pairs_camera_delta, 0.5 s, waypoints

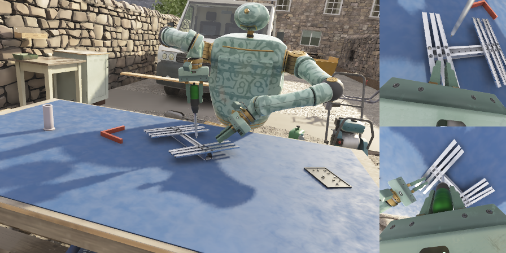R 20 -103 1068, 5 95 30, -100 4 4, 34. L 121 48 1122, -77 62 15, -16 -42 90, 11. Base. Camera 457, 9 -95 -31

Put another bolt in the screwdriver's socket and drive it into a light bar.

R: position x=+75 y=+22 z=-18 rotation rx=-1.9 ry=-1.3 rz=+4.7 grip=-10 | L: position x=+128 y=+25 z=-22 rotation rx=+7.2 ry=-0.8 rz=-17.3 | base forward=+0 left=+0 turn_left=+0.0
